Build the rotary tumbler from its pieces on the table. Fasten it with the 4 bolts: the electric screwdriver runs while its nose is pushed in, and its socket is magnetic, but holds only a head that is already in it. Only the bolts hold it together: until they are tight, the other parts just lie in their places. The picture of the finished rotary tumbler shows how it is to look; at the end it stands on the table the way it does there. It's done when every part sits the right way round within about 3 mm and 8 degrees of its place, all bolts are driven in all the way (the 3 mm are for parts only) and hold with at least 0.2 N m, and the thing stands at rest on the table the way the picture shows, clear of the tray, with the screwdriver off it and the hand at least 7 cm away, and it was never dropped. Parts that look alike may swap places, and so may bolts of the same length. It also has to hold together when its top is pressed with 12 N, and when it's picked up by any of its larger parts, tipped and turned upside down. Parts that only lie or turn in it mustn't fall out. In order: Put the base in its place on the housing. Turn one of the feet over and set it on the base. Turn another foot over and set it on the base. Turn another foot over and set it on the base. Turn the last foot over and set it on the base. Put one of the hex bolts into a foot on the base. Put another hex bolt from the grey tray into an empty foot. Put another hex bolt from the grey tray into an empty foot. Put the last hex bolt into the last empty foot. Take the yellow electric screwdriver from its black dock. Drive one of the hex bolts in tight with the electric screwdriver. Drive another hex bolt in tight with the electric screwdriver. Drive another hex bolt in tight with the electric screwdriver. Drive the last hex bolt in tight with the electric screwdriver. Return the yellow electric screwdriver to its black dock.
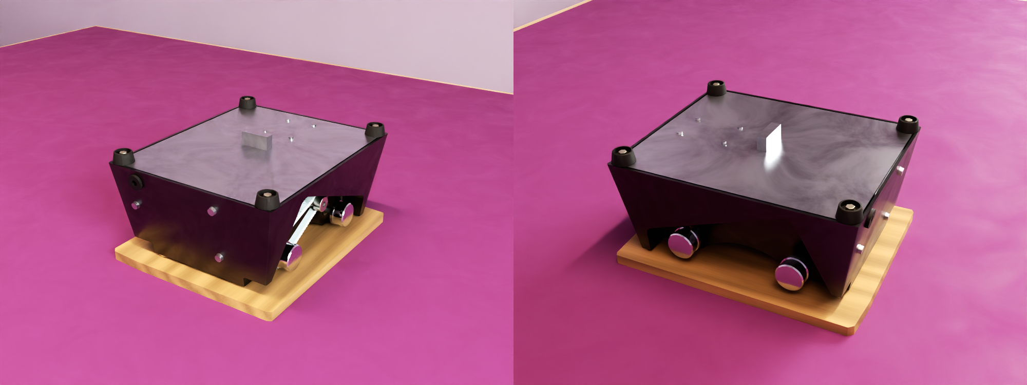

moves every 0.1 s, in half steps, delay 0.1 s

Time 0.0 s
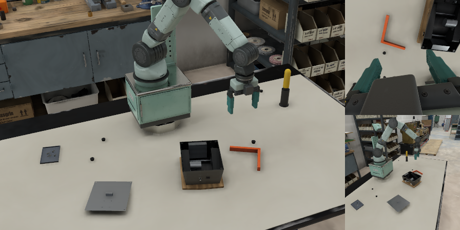C533 R558732621500600500406500466094e507628666

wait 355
R500498500
R500494500
R498480499
R492468498500498500500
R477458491500494500500
R460456486499488502460
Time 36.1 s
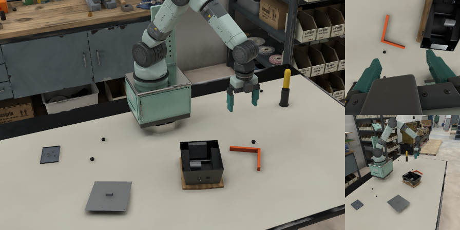C533 R557728621500600500406500465094e505627667

R434468478499480502460
R410480471499472502460
R397490466498470503460
R394494464498470503460
R395496462498472503467
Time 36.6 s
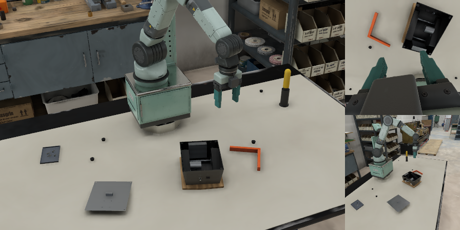C533 R539721615499600499415499448063e493621669

R391498460498472503500
R393502461498472503500
R393508461498474503500
R399512467498474503500
R395518469498474503500
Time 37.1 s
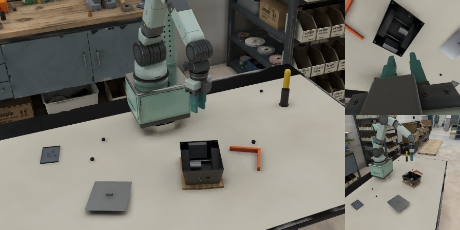C533 R511721605497600497430496428030e482618668

R398520468499474502500
R392524467499474502500
R395526466497474501500
R399528467496474502500
R401528468496476502500
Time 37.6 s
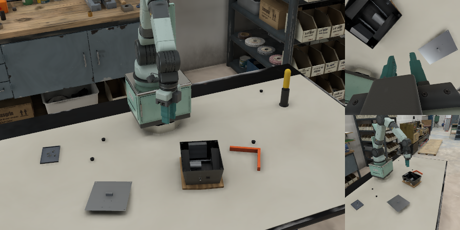C533 R484727596497600495449494414030e474619664

R399532467496476502500
R399536467497476501500
R401542468497476501500
R403546469497476501500
R402552470496476502500
